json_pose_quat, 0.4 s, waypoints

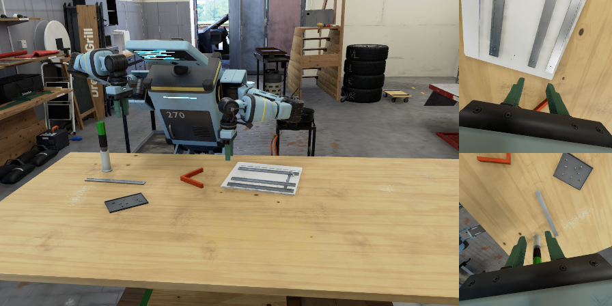R 470 -149 297, 0 0 -100, 98 -19 0, 38. L 431 300 124, 0 0 -100, 100 0 0, 44. Base. Camera 1853 631 681, -91 -21 -35, -22 98 -2
{"right": {"position": [0.470, -0.149, 0.297], "rotation": [0.001, -0.770, -0.638, 0.000], "gripper": 0.038}, "left": {"position": [0.431, 0.300, 0.124], "rotation": [0.000, -0.707, -0.708, 0.002], "gripper": 0.044}, "base": [0.000, 0.000, 0.000]}

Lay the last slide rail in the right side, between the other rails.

{"left": {"position": [0.431, 0.300, 0.123]}, "base": [-0.002, -0.063, -0.016]}
